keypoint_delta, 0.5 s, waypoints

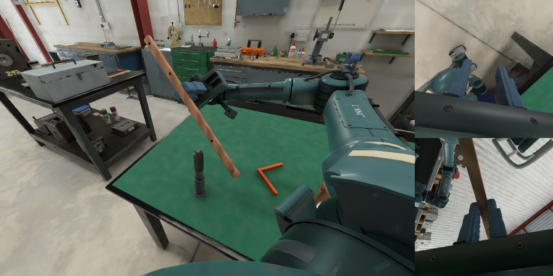R -46 114 297, -39 -35 -85, 74 -67 -7, 13. L -449 288 55, 0 100 0, 10 0 100, 37. Base. Head -35 38. Camera 561, 0 61 79, 100 0 0

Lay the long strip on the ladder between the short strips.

R522481527505529493492561484 L500500500 B500500500
